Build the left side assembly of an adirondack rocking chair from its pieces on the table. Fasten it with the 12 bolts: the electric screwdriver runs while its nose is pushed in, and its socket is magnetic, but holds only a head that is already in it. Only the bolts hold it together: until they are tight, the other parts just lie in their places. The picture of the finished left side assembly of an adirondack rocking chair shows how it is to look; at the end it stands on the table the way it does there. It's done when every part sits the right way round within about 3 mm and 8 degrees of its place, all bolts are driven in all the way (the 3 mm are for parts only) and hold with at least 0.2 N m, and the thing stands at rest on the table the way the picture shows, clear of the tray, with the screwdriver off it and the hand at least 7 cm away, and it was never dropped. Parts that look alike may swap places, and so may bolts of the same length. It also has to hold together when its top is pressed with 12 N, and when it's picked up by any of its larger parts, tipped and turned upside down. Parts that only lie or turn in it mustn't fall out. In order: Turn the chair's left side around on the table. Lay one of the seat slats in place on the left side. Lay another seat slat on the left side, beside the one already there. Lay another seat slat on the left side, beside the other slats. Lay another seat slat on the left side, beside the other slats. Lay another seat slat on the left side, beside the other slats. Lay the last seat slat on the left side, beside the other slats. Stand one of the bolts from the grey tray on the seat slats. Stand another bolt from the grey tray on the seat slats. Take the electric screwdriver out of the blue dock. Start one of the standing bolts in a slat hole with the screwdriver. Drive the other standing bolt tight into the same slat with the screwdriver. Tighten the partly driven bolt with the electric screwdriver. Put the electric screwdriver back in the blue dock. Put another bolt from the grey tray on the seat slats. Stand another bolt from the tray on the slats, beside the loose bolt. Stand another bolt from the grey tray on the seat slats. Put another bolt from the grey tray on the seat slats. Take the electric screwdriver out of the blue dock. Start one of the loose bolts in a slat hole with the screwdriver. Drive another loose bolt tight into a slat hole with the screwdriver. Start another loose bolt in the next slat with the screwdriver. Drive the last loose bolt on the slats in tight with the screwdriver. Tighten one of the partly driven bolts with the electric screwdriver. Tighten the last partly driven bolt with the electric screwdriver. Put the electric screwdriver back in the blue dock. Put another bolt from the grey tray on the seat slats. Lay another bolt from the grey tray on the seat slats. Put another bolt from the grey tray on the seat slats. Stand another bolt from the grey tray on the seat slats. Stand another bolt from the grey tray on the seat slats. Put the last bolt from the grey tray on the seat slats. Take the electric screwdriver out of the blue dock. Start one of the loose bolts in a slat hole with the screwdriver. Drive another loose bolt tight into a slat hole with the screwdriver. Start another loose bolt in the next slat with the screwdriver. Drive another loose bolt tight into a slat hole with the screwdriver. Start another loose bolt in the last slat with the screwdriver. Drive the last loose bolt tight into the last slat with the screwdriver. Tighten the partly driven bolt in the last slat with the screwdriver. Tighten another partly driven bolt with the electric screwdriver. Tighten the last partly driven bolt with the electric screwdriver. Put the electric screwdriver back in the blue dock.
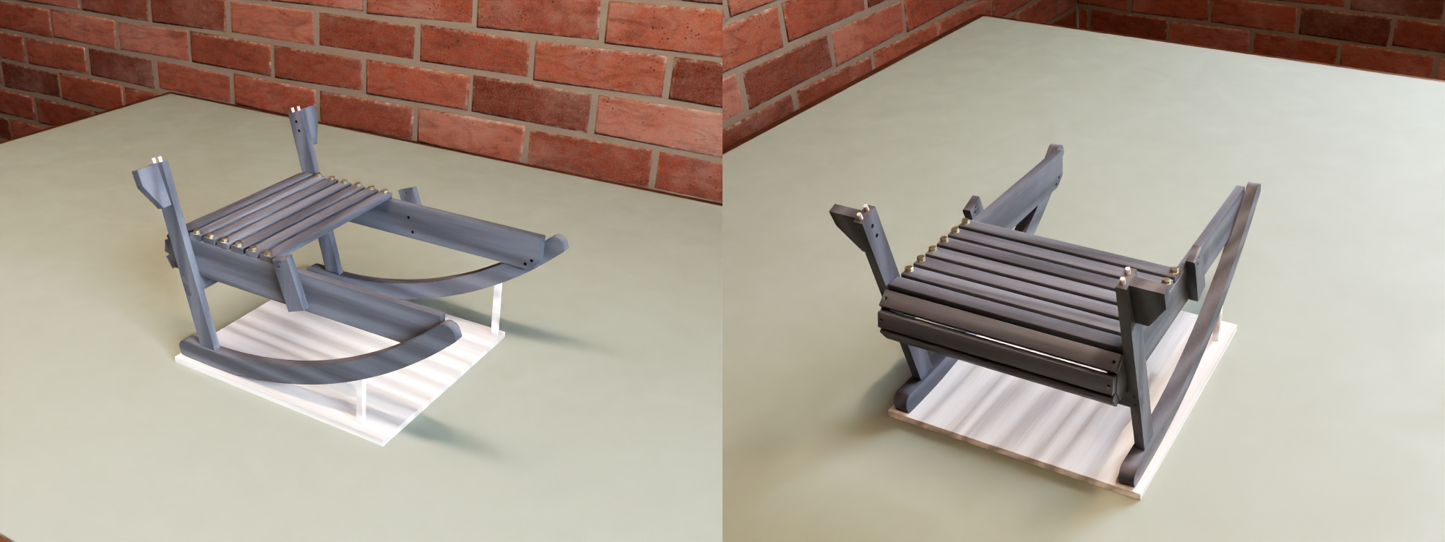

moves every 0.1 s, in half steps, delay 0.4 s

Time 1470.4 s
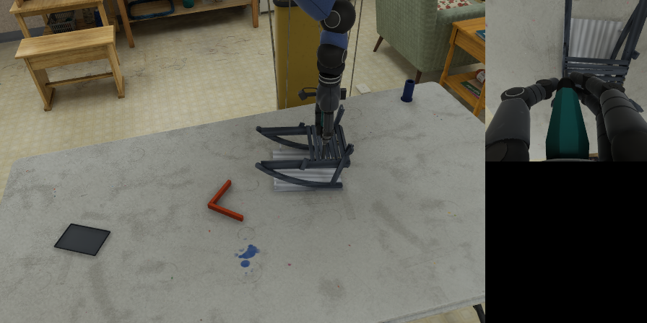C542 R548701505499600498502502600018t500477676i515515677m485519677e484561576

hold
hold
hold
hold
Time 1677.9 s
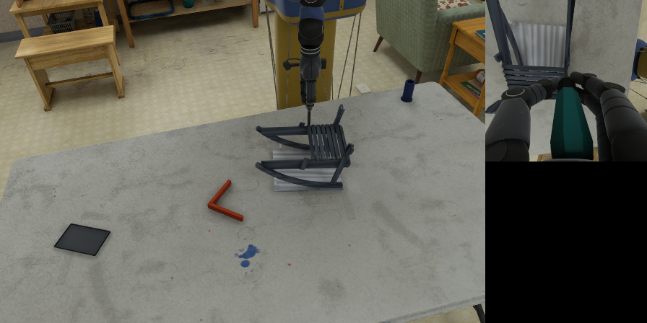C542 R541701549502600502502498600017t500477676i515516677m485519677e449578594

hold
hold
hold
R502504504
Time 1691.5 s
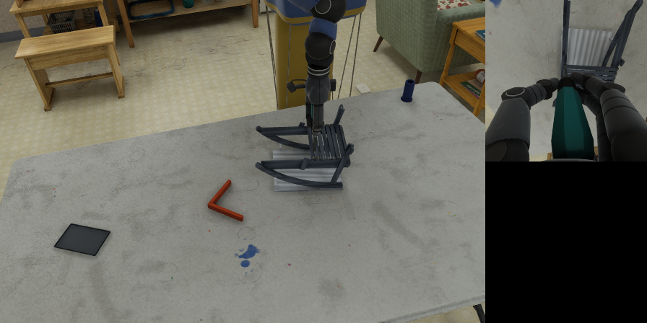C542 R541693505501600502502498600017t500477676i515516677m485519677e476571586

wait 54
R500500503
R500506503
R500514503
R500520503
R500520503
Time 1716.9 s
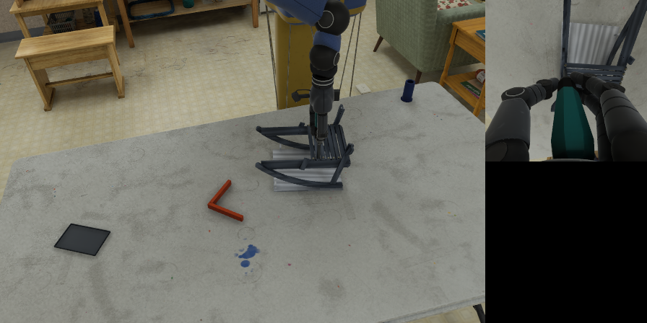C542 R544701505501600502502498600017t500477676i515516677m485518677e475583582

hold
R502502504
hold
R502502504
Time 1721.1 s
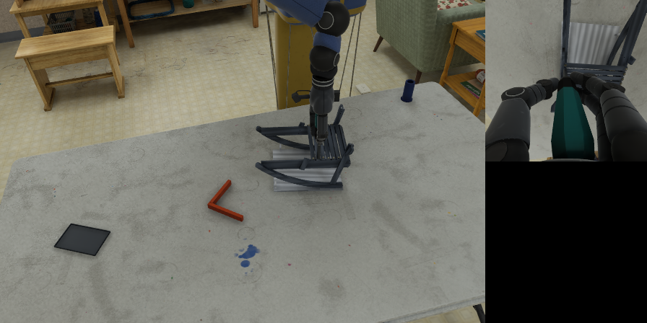C542 R544702505501600502502498600018t500477676i515516677m485519677e475584582

R503504541460500498500
R504508542460500498500e450504521
R501510542462500500500
R501514540462500500500
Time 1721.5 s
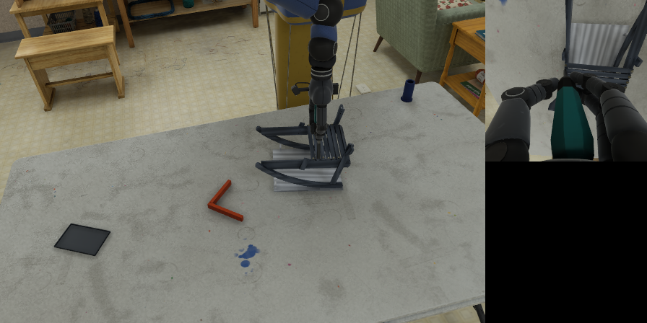C542 R544701508500599487502513599018t500477676i515516677m485519677e465582586

R501510531467500499500
R502500518
R503492506
R503490503
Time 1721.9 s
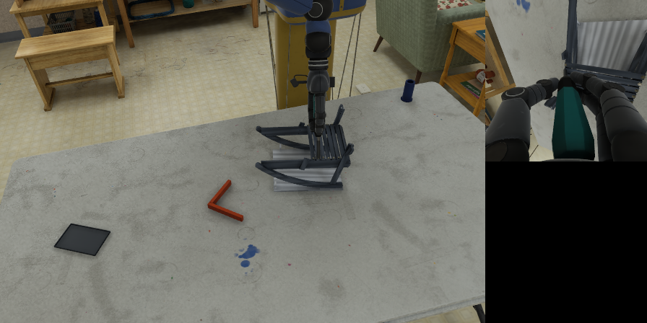C542 R544703516499591458502542591018t500477676i515516678m485519677e454582591

R502492504
hold
hold
hold
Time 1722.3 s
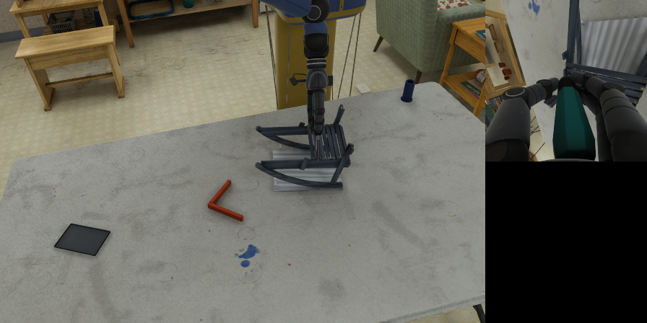C542 R544704520499584446502554584018t500477676i515516678m485519677e451584592

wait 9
R502494504i500482492
R502490504
R503488503
R504484501504500501500
R506480497510500501500
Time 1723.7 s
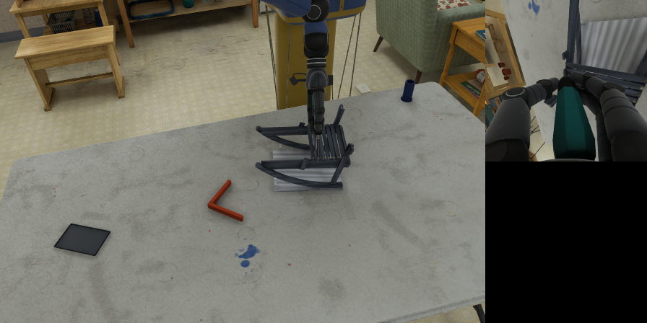C542 R544704520499584446502554584018t500477676i515516678m485519677e451584592

R507476490516500501500
R508476483521500501500
R509476476528500499500e525488491
R511476471533500501500
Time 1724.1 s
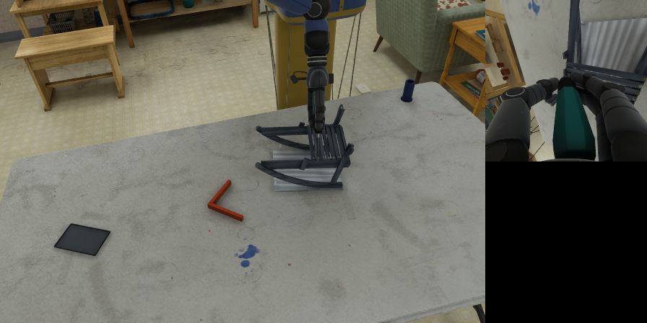C542 R545703520499585447502553585018t500477676i515516678m485519677e452583592

R510474469534500502500
R510476469535500500500
R510476469534500499500
R511478471530500501500
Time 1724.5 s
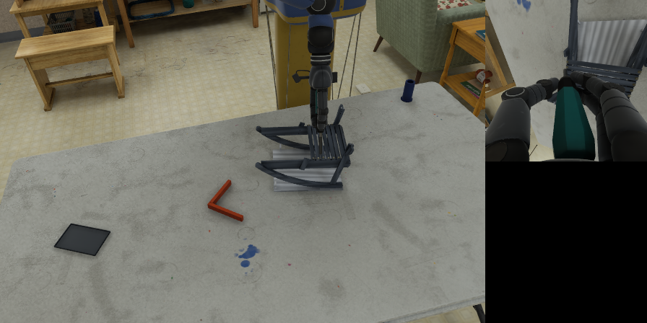C542 R546699516500592461502539592018t500477676i515516678m485519677e455580591

R509480479524500501500
R508484486518500501500
R504486490511500503500
R504490496507500501500
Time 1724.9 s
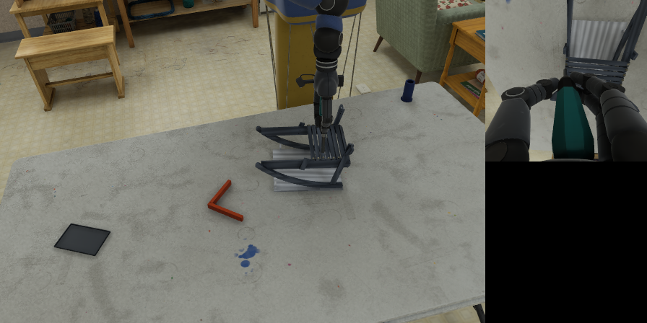C542 R548695508500599489501511599018t500477676i515516678m485519677e467579586

hold
hold
hold
hold
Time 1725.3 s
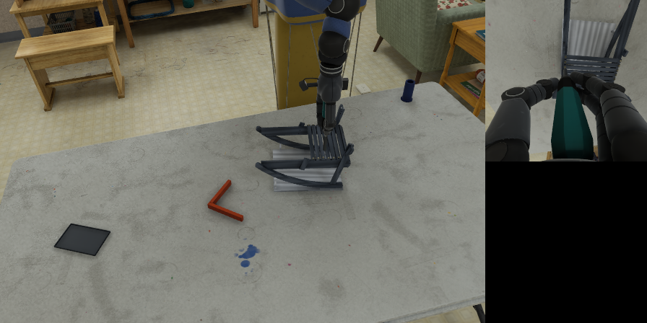C542 R549693505500600502501498600018t500477676i515516677m485519677e478579582

hold
hold
hold
hold
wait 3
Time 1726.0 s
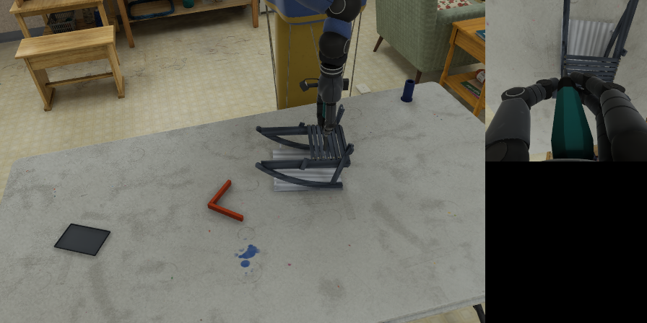C542 R549693505500600503501497600018t500477676i515516677m485519677e479579582

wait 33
R500498503
R500502503
R500510503
R500518503
R500520503e505514494
R500516503
R500510503
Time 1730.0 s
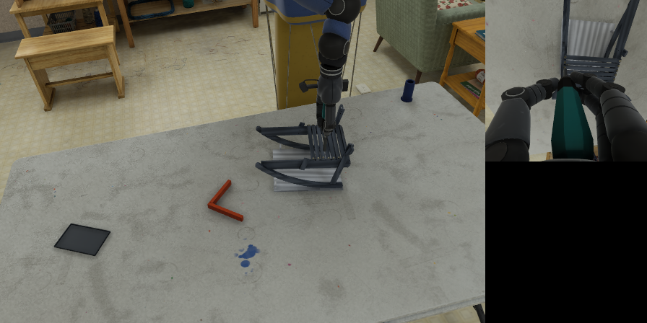C542 R549694505500600503501497600018t500477676i515516677m485519677e479580582

R500506503
R500502503
R502502504
R502502504
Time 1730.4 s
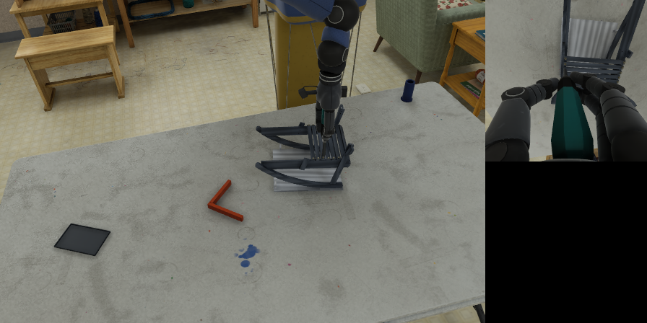C542 R548699505500600503501497600018t500477676i515516677m485519677e479582581

R503504503
R501506501
hold
hold
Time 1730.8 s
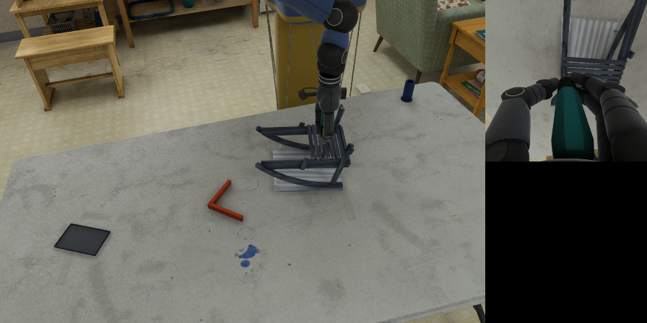C542 R548700505500600503501497600018t500477676i515516677m485518677e479583581

R502502504
hold
hold
hold
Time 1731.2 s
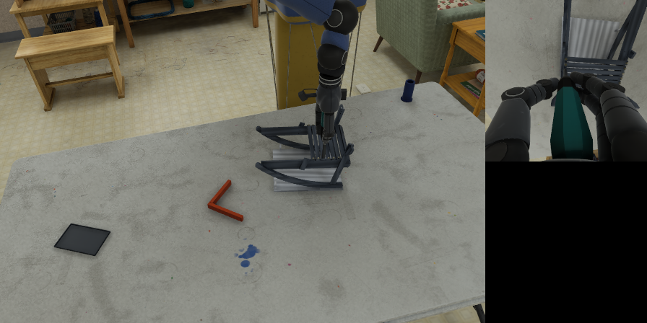C542 R548701504500600503501497600018t500477676i515516677m485518677e479583581

hold
hold
hold
hold
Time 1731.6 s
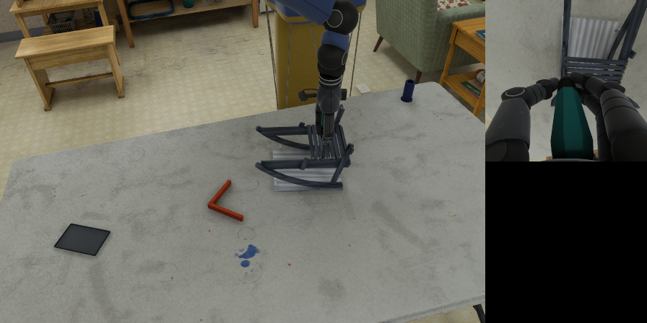C542 R548701504500600503501497600017t500477676i515516677m485518677e479583581

hold
hold
hold
hold
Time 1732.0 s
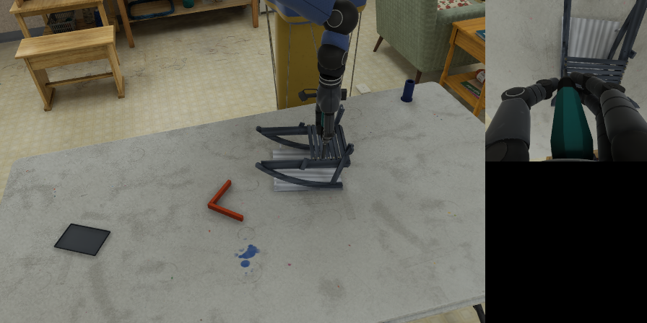C542 R548701504500600503501497600017t500477676i515516677m485518677e479583581

hold
hold
hold
R502502504
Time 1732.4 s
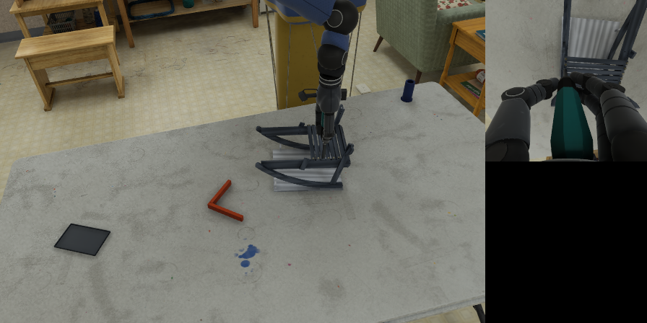C542 R548701504500600503501497600017t500477676i515516677m485518677e479583581

R502504504
hold
Ri500483493
hold
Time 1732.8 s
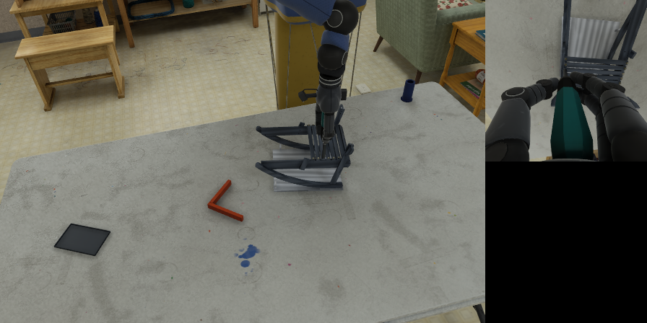C542 R548701504500600503501497600017t500477676i515516677m485518677e479583581

hold
hold
hold
R502504504
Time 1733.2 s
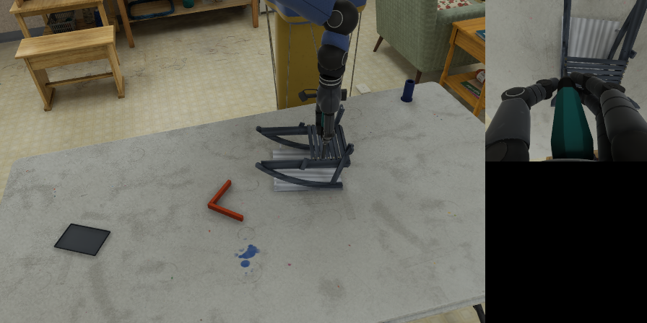C542 R549701504500600503501497600017t500477676i515516677m485518677e479583581

hold
hold
R499502504
hold
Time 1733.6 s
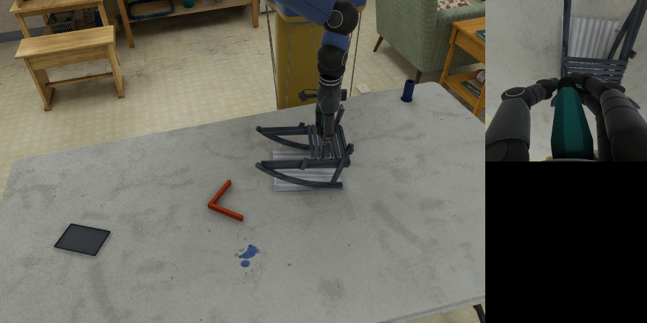C542 R549701504500600503501497600017t500477676i515516677m485518677e479583581

hold
R502502504
hold
hold
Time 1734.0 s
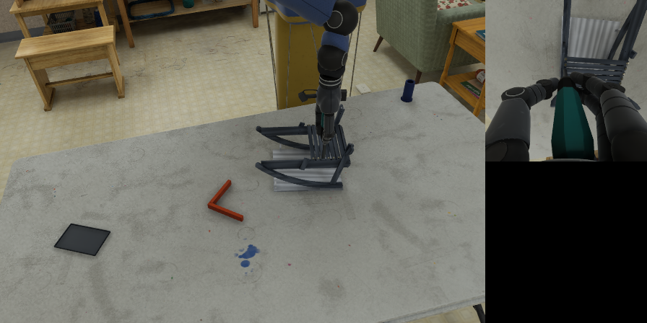C542 R548701504500600502501498600017t500477676i515516677m485518677e479584581

hold
hold
R501502501
hold
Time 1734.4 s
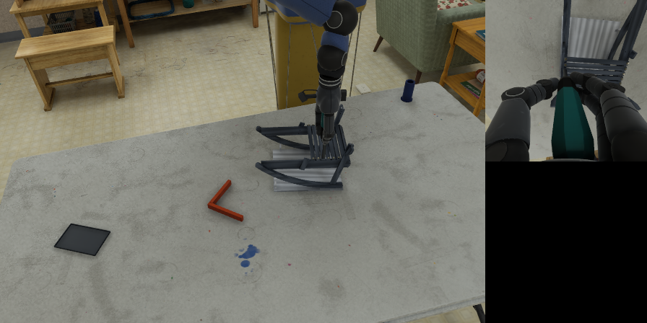C542 R548702504500600502501498600017t500477676i515516677m485518677e479584581

R502504504
hold
hold
hold
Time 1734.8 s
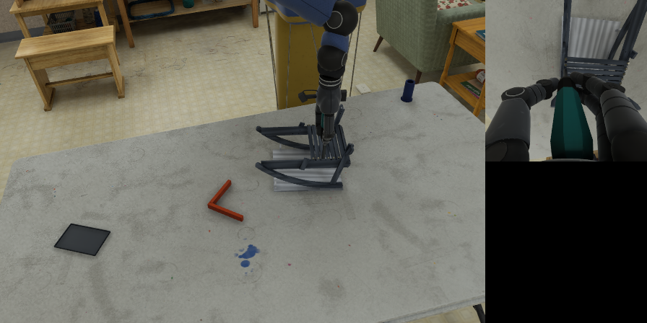C542 R548702504500600503501497600017t500477676i515516677m485518677e479584580

R500502503500502500500
hold
hold
hold
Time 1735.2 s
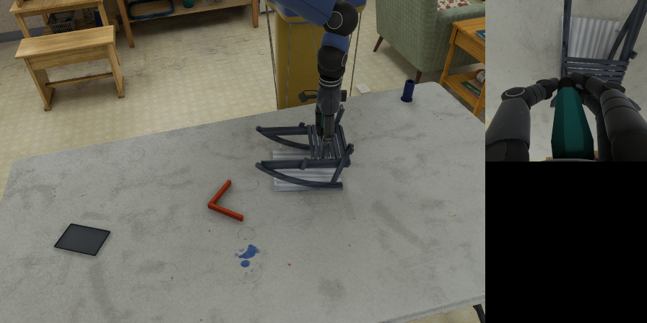C542 R548702504500600503501497600018t500477676i515516677m485518677e479584580

hold
hold
hold
hold
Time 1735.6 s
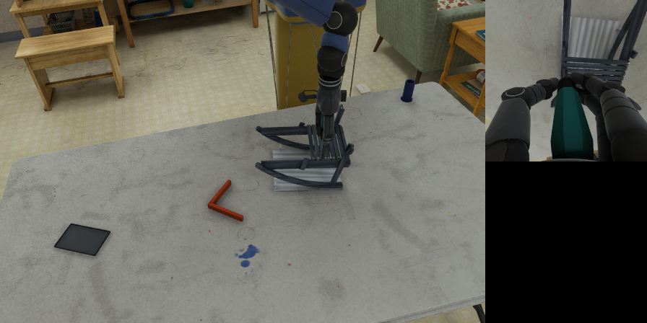C542 R548702504500600502502498600018t500477676i515516677m485518677e479584580

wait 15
R500496503
R500494508493500502500
R499498524477500501500
R500502538465500500500
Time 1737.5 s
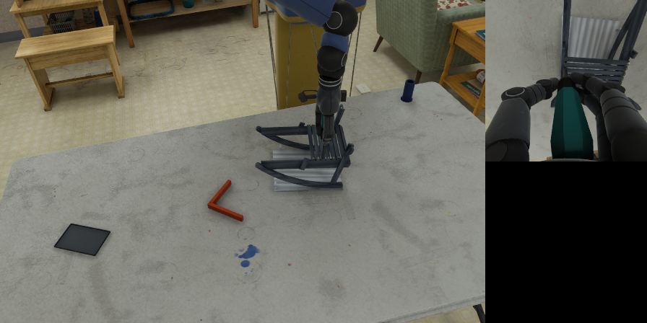C542 R548702504500600502502498600018t500477676i515516677m485518677e479584580

R498502545462500500500
R503506544462500500500e443498523
R504510542460500501500
R503512541460500501500
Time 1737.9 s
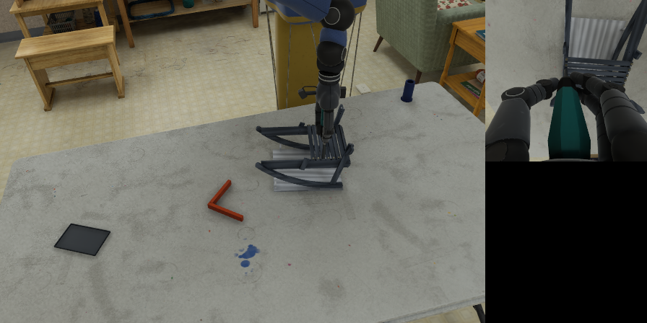C542 R548702507499600492502508600018t500477676i515516677m485518677e474583582

R502514538460500498500
R501510534467500499500
R501500520483500500500
R503492508496500499500
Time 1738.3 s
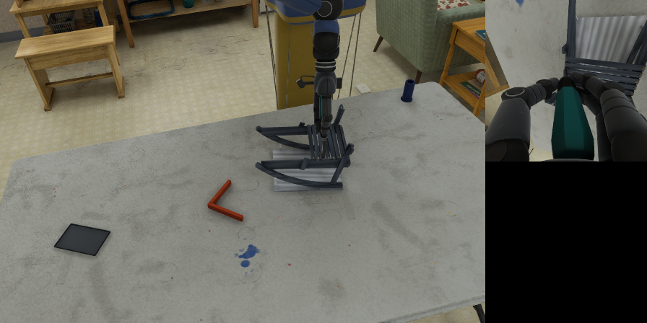C542 R549703515498593463502537593018t500477676i515516677m485518677e461581588

R503490503
R502490504
hold
hold
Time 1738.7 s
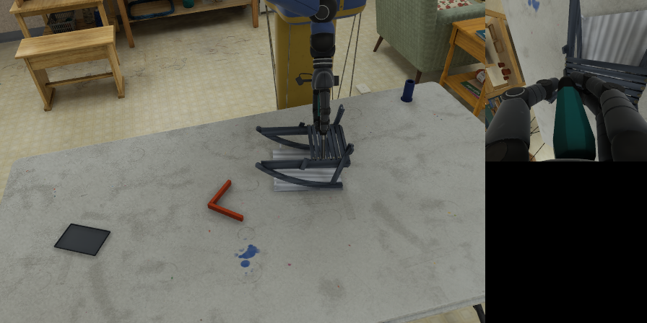C542 R549704519498584446502554584018t500477676i515516678m485519677e457583589

hold
R501496501
hold
hold
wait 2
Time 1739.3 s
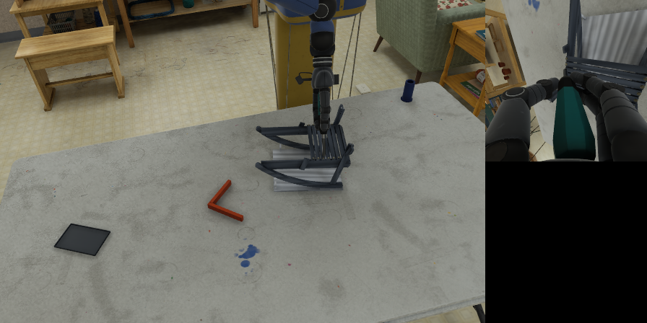C542 R549704520499584446502554584018t500477676i515516678m485519677e456583590

hold
hold
hold
hold
hold
hold
hold
hold
hold
hold
hold
hold
hold
hold
Ri500482492
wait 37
R502492504
R503490506
R507484513501500501500
R515478519
R526468530503500500500e514480500
R535460541507500498500
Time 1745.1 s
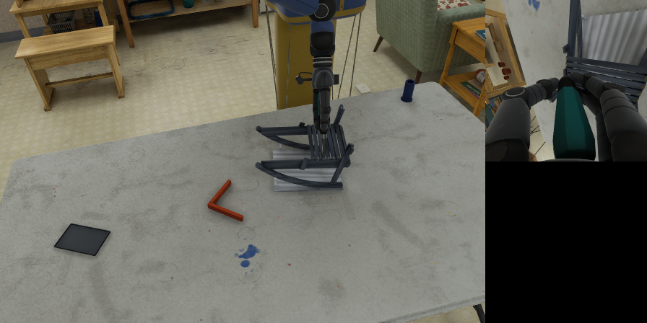C542 R549703520499584446502554584018t500477676i515516678m485519677e456583590

R547456552510500501500
R558458563510500501500e546468492
R567464569511500500500
R570472574513500501500
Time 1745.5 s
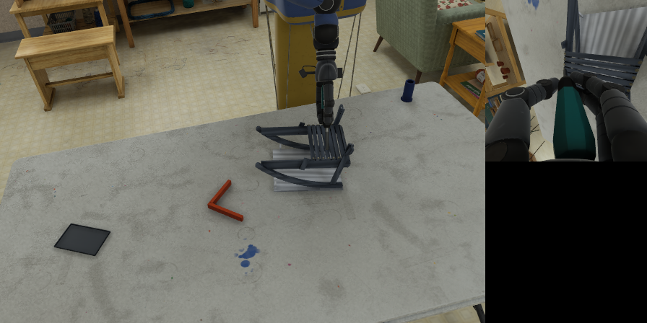C542 R553699524499585447502553585018t500477676i515516678m485519677e458580590

R570480577513500501500e563478486
R572486581513500501500
R574490581514500500500
R576496580514500500500e572492488
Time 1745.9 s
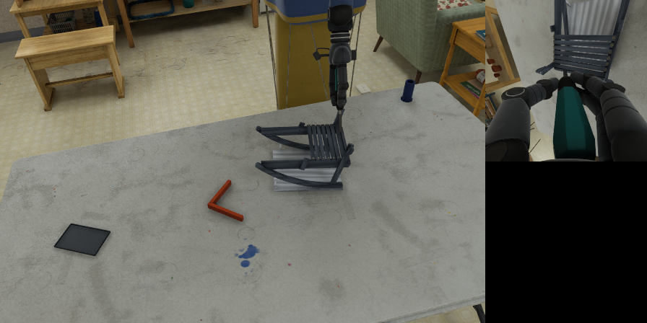C542 R566692538500589454502546589018t500477676i515516678m485519677e467573588

R576496580511500500500e585464498
R576494583511500500500e588456503
R576492583514500500500
R574494581514500500500e572494497
